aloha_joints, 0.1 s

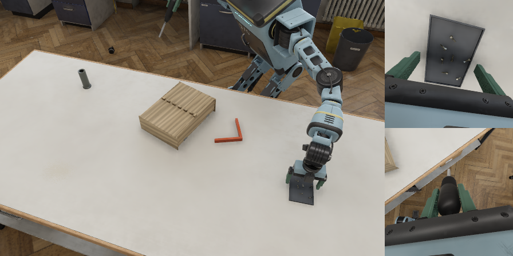R joints 150 59 -87 128 92 -93 45, 457 -249 344, 50 0 -87, 34 -92 20, 36. L joints 113 84 -107 47 106 -72 11, 339 790 30, 0 0 -100, -77 64 0, 110. Torso joints 370. Base. Camera 1002 1174 1107, -27 -60 -75, -90 43 -2
[1.972, 1.473, -1.873, 0.827, 1.855, -1.258, 0.188, 1.00, 2.614, 1.035, -1.510, 2.229, 1.608, -1.621, 0.788, 0.33, 0.370, 0.000, 0.000, 0.000]

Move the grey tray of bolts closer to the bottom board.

[1.933, 1.456, -1.881, 0.807, 1.892, -1.225, 0.176, 1.00, 2.616, 1.036, -1.508, 2.231, 1.609, -1.622, 0.789, 0.00, 0.370, 0.000, 0.000, 0.000]
